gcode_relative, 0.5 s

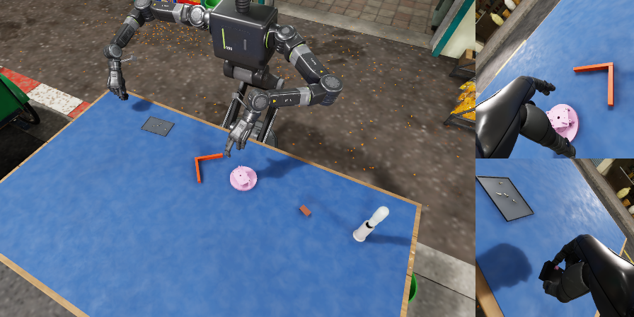R 435 -502 76, 2 -1 -100, 88 48 1, 16, tips 15 25 124, 15 67 125, 7 45 63, -10 43 56, -22 42 51. L 526 221 152, 0 0 -100, -96 27 0, 96, tips 15 12 123, 24 -106 124, 6 -106 125, -10 -40 66, -22 -39 60. Base. Camera 1174 557 1065, -52 -27 -81, -45 89 -1

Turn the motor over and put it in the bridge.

T1 G91 G1 X7.1 Y37.7 Z6.9 A4.8 B7.1 C-3.0 S0.8
T2 G91 G1 X0.0 Y-1.4 Z2.8 A-2.8 B0.0 C0.0 S67.6
T2 M100 (thumb) -0.6 -19.9 1.5
T2 M100 (index) -0.2 19.4 1.2
T2 M100 (middle) 0.0 19.8 0.0
